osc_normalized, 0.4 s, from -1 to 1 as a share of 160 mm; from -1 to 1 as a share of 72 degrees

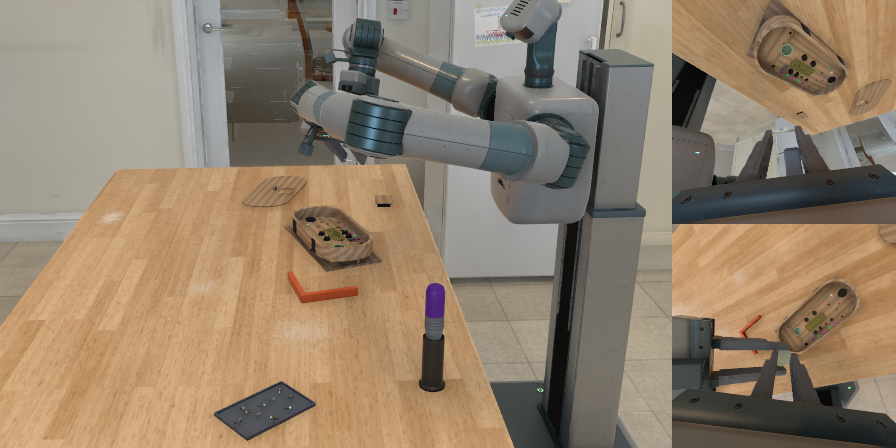R 470 -87 1045, 15 26 -95, -48 -82 -30, 22. L 469 -69 1016, -37 -64 -67, 87 -49 -1, 41. Base. Camera 562 1777 1562, -3 -93 -36, -100 3 -1

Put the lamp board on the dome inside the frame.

[0.000, 0.010, -0.023, 0.006, 0.004, 0.007, 0.65, 0.000, 0.000, 0.000, 0.000, 0.000, 0.000, 0.47, 0.000, 0.000, 0.000]
